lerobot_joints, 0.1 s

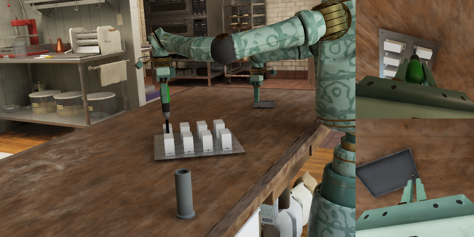R joints 55 47 -56 84 102 -102 48, 512 -310 41, -3 14 -99, -20 97 14, 9. L joints 83 35 -64 58 111 -120 -86, 618 335 180, 0 0 -100, 57 -82 0, 34. Torso joints 302. Base. Camera -202 1546 476, 52 -82 -25, -85 -52 -7
{"right_j1.pos": 55.4, "right_j2.pos": 47.0, "right_j3.pos": -55.6, "right_j4.pos": 83.5, "right_j5.pos": 102.0, "right_j6.pos": -101.7, "right_j7.pos": 48.0, "right_grip.pos": 8, "left_j1.pos": 82.9, "left_j2.pos": 35.4, "left_j3.pos": -63.7, "left_j4.pos": 58.3, "left_j5.pos": 110.7, "left_j6.pos": -119.7, "left_j7.pos": -85.8, "left_grip.pos": 31, "t1.pos": 302.2, "forward.pos": 0.0, "left.pos": 0.0, "turn_left.pos": 0.0}

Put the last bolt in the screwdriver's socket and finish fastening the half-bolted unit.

{"right_j1.pos": 55.1, "right_j2.pos": 46.4, "right_j3.pos": -55.6, "right_j4.pos": 82.7, "right_j5.pos": 101.3, "right_j6.pos": -101.2, "right_j7.pos": 47.0, "right_grip.pos": 9, "left_j1.pos": 82.6, "left_j2.pos": 35.3, "left_j3.pos": -63.8, "left_j4.pos": 58.1, "left_j5.pos": 110.1, "left_j6.pos": -119.3, "left_j7.pos": -86.2, "left_grip.pos": 1, "t1.pos": 301.9, "forward.pos": 0.0, "left.pos": 0.0, "turn_left.pos": 0.0}
